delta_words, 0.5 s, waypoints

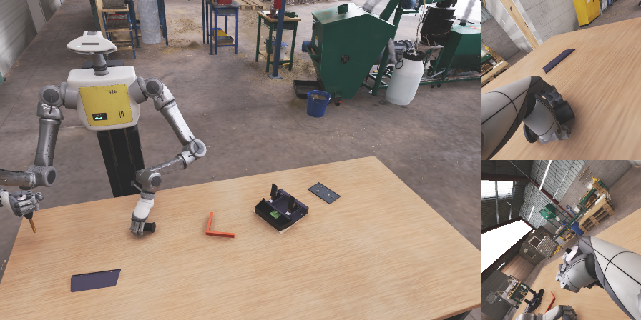R -696 820 867, 90 5 43, 43 0 -90, 0, tips 22 61 116, 21 38 77, 6 37 76, -10 33 70. L -428 1116 999, -14 99 2, 14 1 99, 42, tips 14 -24 133, 24 -81 135, 6 -83 134, -11 -86 131. Base. Camera 1892, 2 58 81, 100 -4 0

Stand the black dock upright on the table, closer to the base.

R right 0 tipaway 0t501508496i500509485m500509487r500511486 L right 0 close 22t501491498i500507499m500504500r500505500 B500500500
